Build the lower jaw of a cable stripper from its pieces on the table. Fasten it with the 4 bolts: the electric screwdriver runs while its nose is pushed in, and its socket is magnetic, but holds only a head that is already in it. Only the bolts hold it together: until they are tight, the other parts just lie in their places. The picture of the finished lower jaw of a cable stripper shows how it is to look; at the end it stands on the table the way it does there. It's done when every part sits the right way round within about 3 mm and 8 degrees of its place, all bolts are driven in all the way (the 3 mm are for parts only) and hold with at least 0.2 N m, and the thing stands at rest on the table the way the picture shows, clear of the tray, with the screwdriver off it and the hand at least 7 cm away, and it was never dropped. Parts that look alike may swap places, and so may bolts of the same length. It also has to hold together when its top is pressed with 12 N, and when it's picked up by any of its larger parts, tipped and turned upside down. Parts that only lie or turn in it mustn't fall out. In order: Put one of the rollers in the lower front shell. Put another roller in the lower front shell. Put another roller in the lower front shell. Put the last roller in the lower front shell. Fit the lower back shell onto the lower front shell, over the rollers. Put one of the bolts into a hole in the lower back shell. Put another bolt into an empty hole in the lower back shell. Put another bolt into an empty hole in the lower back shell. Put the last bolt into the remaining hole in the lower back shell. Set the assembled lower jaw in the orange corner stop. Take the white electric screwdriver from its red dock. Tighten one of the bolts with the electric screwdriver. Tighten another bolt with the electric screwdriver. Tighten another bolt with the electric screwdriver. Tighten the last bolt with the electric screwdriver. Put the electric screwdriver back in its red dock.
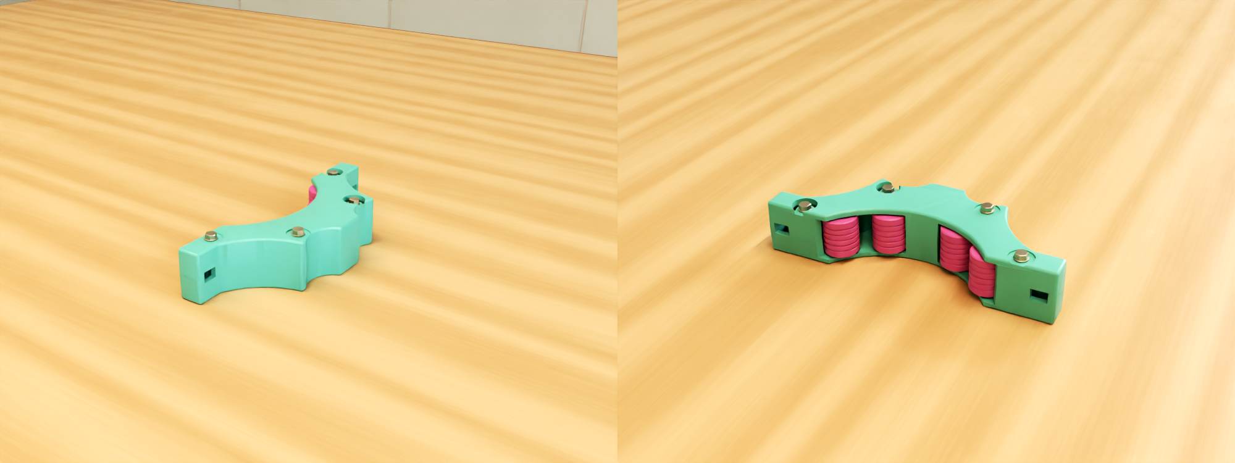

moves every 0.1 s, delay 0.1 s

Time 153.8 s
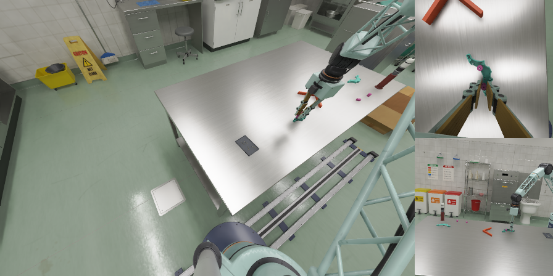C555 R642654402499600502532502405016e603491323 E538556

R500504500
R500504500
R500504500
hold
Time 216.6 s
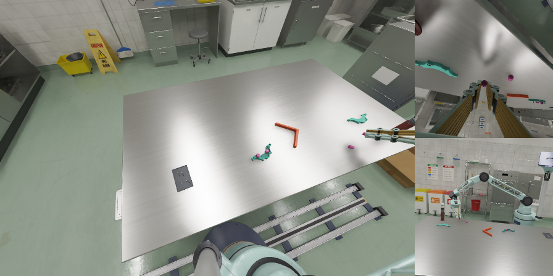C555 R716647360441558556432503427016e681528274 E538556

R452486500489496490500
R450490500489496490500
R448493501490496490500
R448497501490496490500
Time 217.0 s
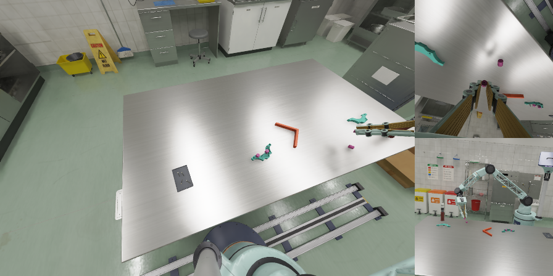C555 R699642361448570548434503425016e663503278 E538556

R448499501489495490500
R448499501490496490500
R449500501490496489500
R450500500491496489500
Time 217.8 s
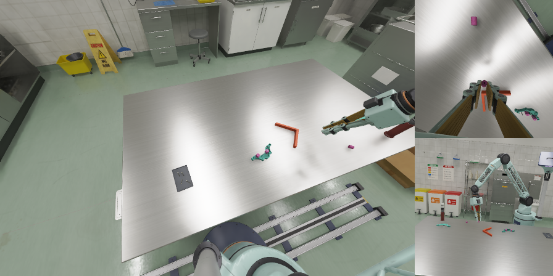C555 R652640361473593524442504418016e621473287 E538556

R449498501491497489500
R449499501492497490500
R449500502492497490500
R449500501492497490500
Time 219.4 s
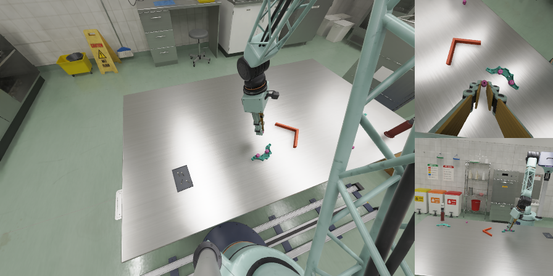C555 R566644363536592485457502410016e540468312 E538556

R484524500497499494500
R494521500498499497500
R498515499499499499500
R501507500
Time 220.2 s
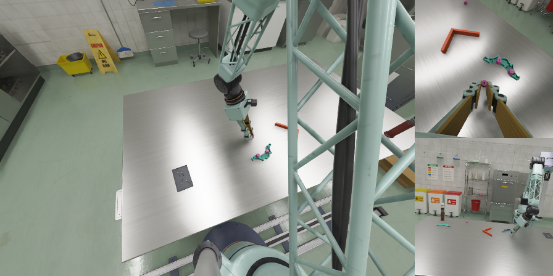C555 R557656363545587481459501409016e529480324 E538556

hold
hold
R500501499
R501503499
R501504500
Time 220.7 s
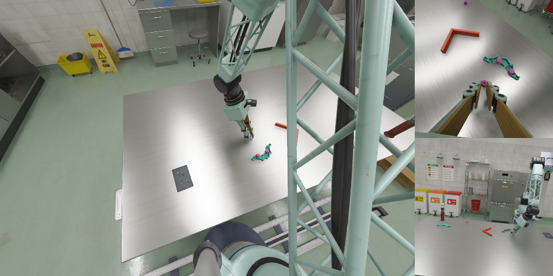C555 R557656363546587481459501409016e529480324 E538556

R500504500
R500503500
R500503500
R500503500
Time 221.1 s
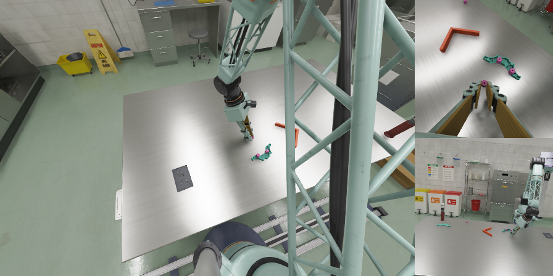C555 R558658363546587480459501409016e529481325 E538556

R500503500
R500503501
R500503501
R500504501
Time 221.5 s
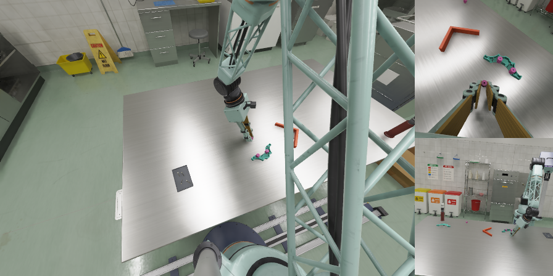C555 R558659363546587480459501409016e528482326 E538556

R500500500
hold
R500500500
hold
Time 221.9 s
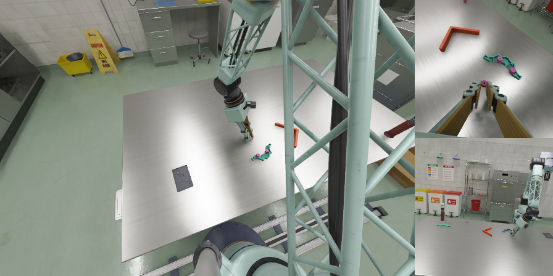C555 R557659363546587481459501409016e529482326 E538556

hold
hold
R500500500500500500519
hold
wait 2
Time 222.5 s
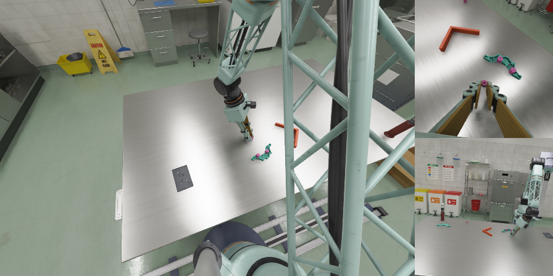C555 R557659363546587480459501409018e529482326 E538556

R500501500
hold
hold
R501501499502500503500
R501500499503500506500
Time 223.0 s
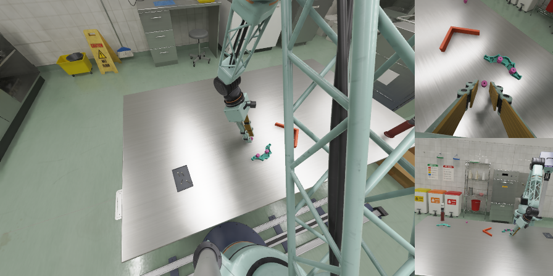C555 R557659363546587480459501409036e528482326 E538556

R502499499504500508500
R503499500505500510500
R504498498506501513500
R504498498506501515500
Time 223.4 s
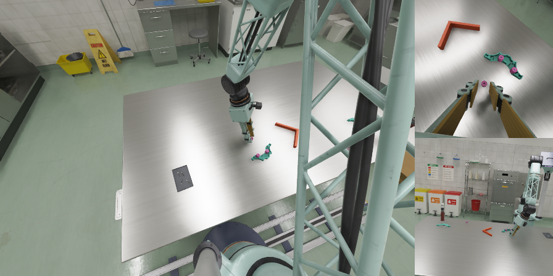C555 R558658363536592486459502409036e535476321 E538556

R505497497507500516500
R505498497507500516500
R505499498506500514500
R504499499505500512500
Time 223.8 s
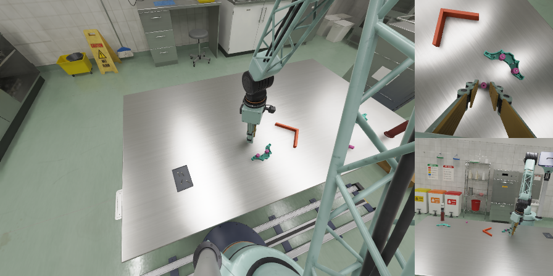C555 R560658362516599495459502409036e547469313 E538556

R503499500504500509500
R502499499503501507500
R501500500502501505500
R501500500501500502500
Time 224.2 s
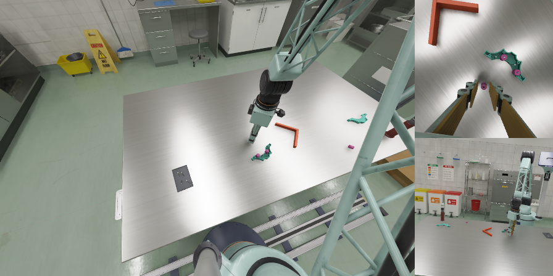C555 R561657361504600501459502409036e555467310 E538556

hold
R500500499500500500488
hold
R500500500
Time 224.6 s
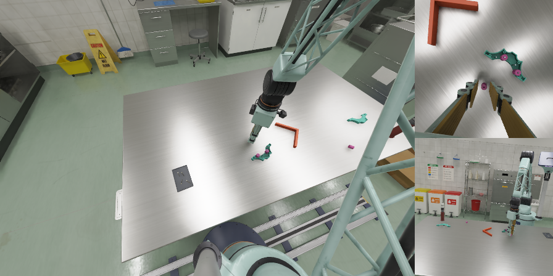C555 R562657361501600502458502409036e557466309 E538556

hold
hold
R500500500500500500497
R500500500500500500494
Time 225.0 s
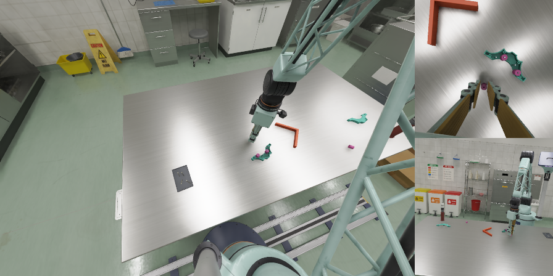C555 R562657361501600502458502409024e557466309 E538556

hold
R500501500500500500497
hold
R500500500500500500491
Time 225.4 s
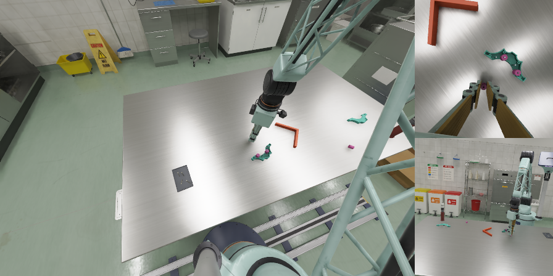C555 R562657361501600502458502409017e557466309 E538556

R500500500500500500491
R500500500500500500491
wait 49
R500499500
R500493500
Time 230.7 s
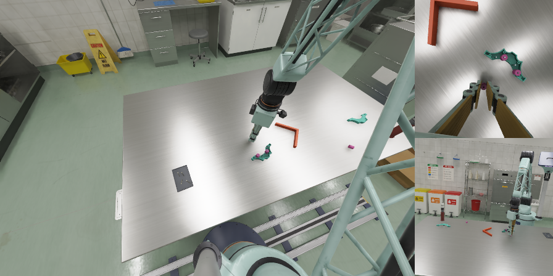C555 R562657361501600502458502409016e557466309 E538556

R500486499500498500500
R501480496500495500500
R503477491500491500500
R506477482499488500500
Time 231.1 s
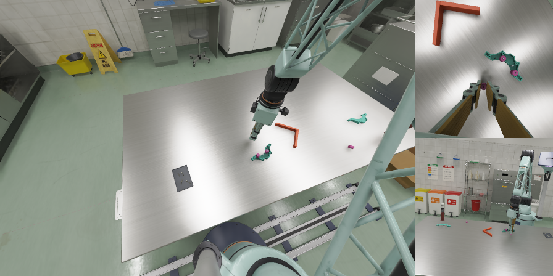C555 R562653361501600503460503408016e556463304 E538556

R509479473499485500500
R511483467499483500500
R513487462499483500500
R512494462498485500500
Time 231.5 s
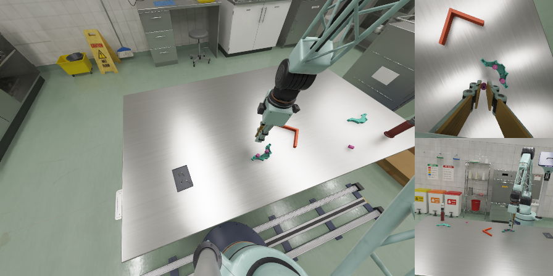C555 R565643350500600504483504402016e558455292 E538556

R511501467498486499500
R507511478498488499500
R504517488498490499500
R502518497
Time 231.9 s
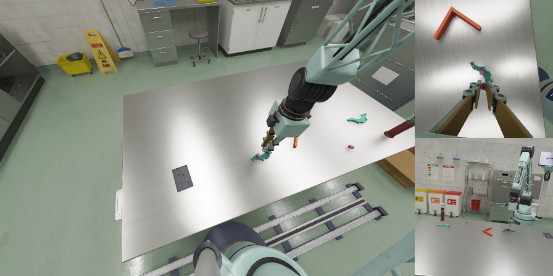C555 R570643337500600503504503400016e561452285 E538556

R501513499499498500500
R500507500
hold
hold
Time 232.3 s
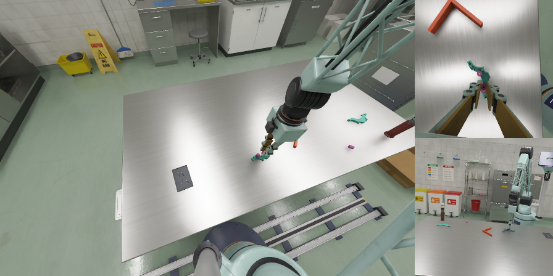C555 R570649335500600502510502400016e562455291 E538556

hold
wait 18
R501501500
R502503499
R502504499
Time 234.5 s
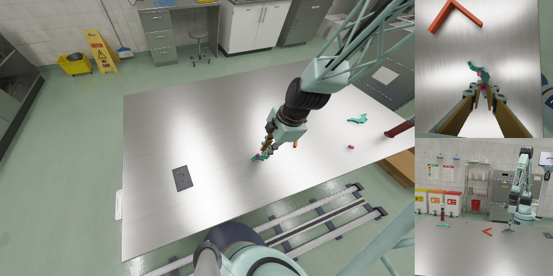C555 R571649335500600502510502400016e562455291 E538556

R501504499
hold
R500502500
hold
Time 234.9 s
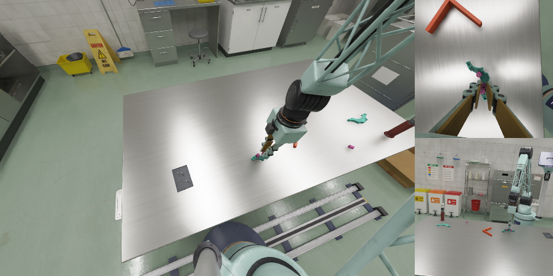C555 R571650335500600502510502400016e563456292 E538556

hold
hold
hold
R500501500
hold
hold
hold
hold
hold
R500502500
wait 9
R500503500
hold
R500500500
hold
hold
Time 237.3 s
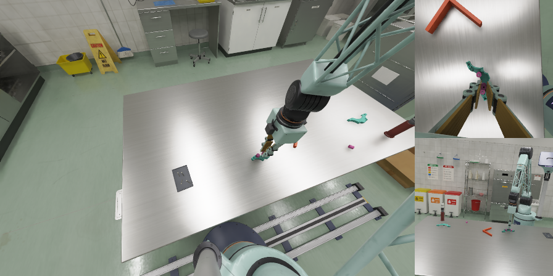C555 R571651335500600502510502400016e563456292 E538556

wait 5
R500499500
hold
hold
hold
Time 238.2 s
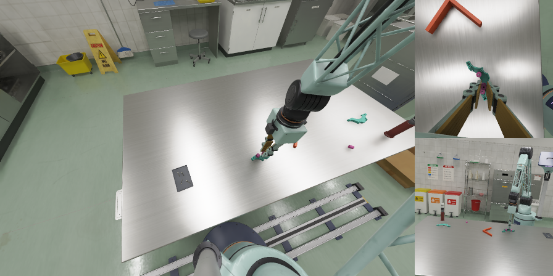C555 R571651335500600502510502400016e563456292 E538556

R501502500500501500500
R501503500
R500502500
R500500500
hold
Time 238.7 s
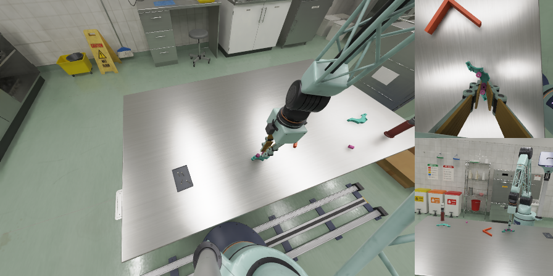C555 R571651335499600502509502400016e563456293 E538556

hold
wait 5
R500499500
hold
hold
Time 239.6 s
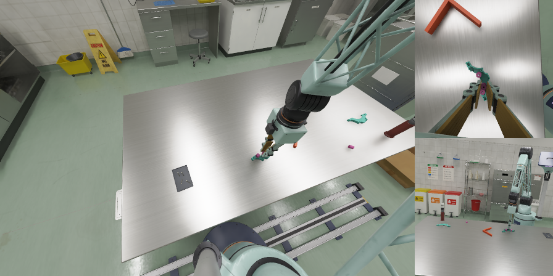C555 R571651335500600502509502400016e563456292 E538556

R499501501
R499503500
hold
R500500500
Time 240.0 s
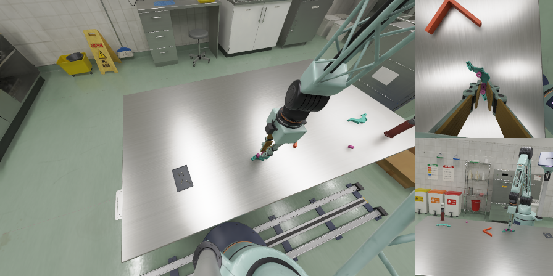C555 R571651335500600502509502400016e563456293 E538556

hold
hold
hold
hold
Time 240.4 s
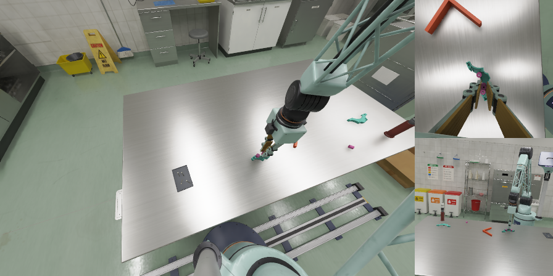C555 R571651335500600502509502400016e563456293 E538556

hold
hold
hold
R500501500
hold
R500501500
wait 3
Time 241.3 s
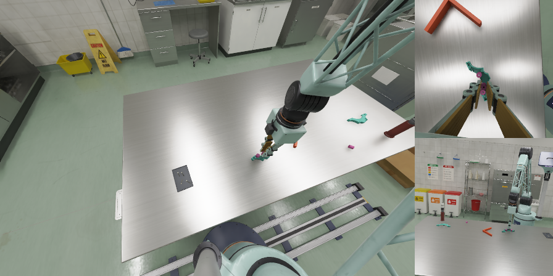C555 R571651335500600502509502400016e563456293 E538556

hold
R500501500
R500503500
R500504500
R500504500
R500504500
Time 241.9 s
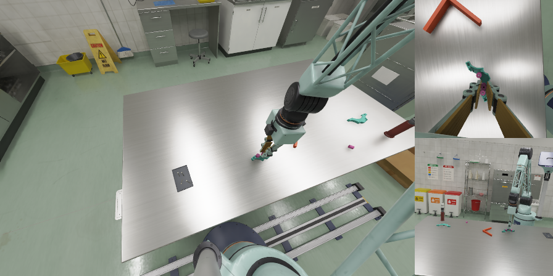C555 R571652335500600502509502400016e563457294 E538556

R500504500
R500504500
R500504500
R500504500
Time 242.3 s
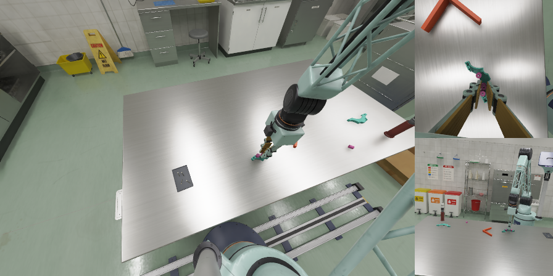C555 R571654335500600502509502400016e564458296 E538556

R500504500
R500504500
R500504500
R500503500
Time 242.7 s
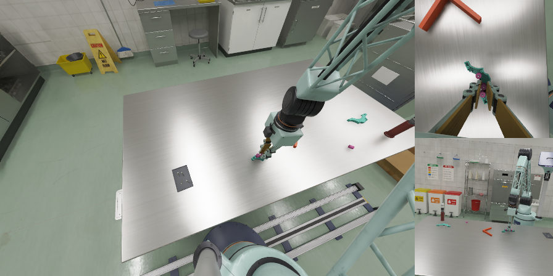C555 R571656335500600502509502400016e564459298 E538556

hold
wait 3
R500501500500500500514
R500501500500500500510
hold
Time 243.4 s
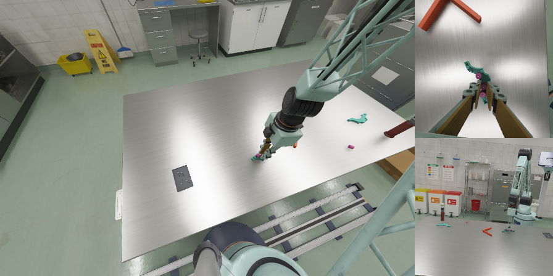C555 R571656335500600502509502400017e564460298 E538556

hold
hold
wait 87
R500497500
R500490500
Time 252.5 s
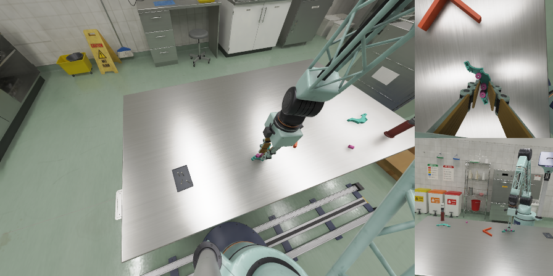C555 R571656335500600502509502400027e564460298 E538556

R502482500500500501500
R504477501500502503500
R512477503500503506500
R523480506500505509500
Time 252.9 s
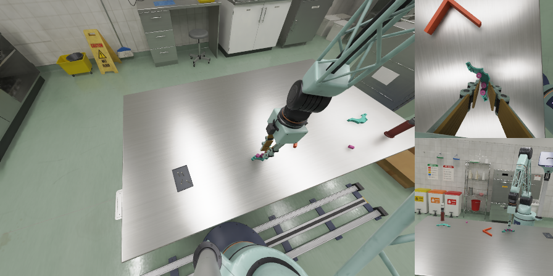C555 R572650335498600502507502400027e564455291 E538556

R534484509499506511509
R539489509499506512500
R541493510500506512500
R544496510501506512500
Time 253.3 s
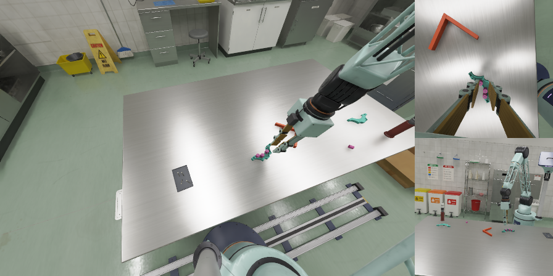C555 R583643338486599502500502400030e577455286 E538556

R546497510501507512500
R549499511501507513500
R551499511502508513500
R553500512502508514500
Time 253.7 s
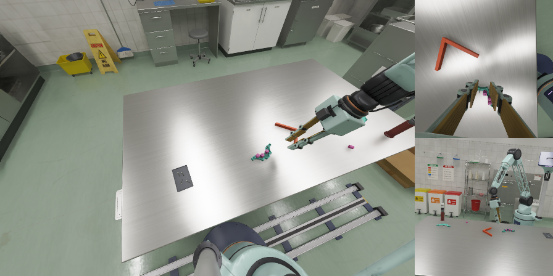C555 R604640342466594506489502401036e598461287 E538556

R553500512503508514500
R553502513503508513500
R553501512504508513500
R553503512505509514500
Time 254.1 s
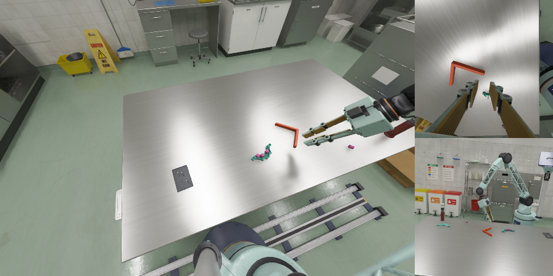C555 R627640348448585513478501403036e621473288 E538556

R553504512505509514500
R553505513506509514500
R553507513506509513500
R550510512506508513500
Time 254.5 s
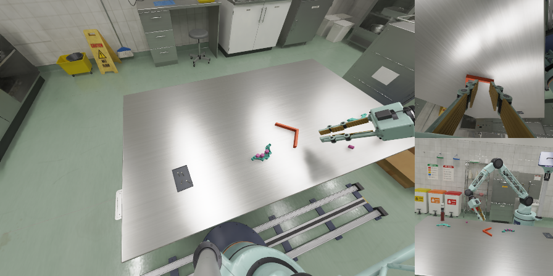C555 R647640352436574522468501405036e645490287 E538556

R545513511507508512500
R538518509507508511500
R526521506506507509500
R515523504504506507500
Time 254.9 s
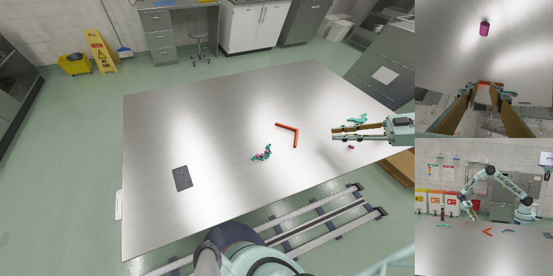C555 R669645358426557536457501410036e664510286 E538556

R506520502503504504500
R501514500
hold
hold
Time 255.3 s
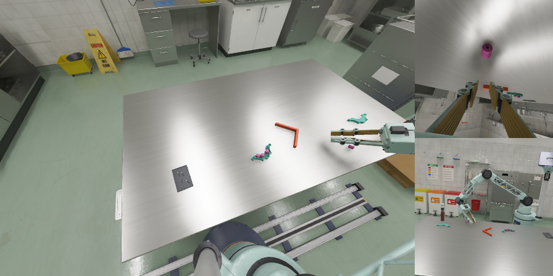C555 R673653358424550541453502412036e671521285 E538556

R500501500
hold
hold
hold
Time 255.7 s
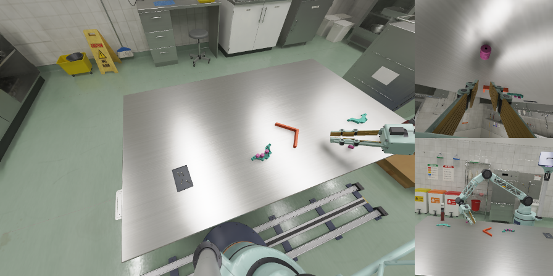C555 R673653358425551542452502412036e671521285 E538556

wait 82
R500499500499500498500
R501498500497500495500
R500496500496500492500
R501496500495500490500
